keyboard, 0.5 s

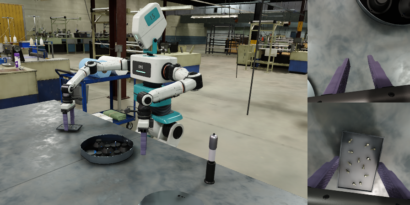R -557 622 1589, 0 100 0, -7 0 -100, 96. L -34 551 1114, 0 100 -1, 3 1 100, 45. Base. Camera 1409, 1 27 96, 100 -3 0

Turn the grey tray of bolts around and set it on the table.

R> d21 f1 w13 q22 x11
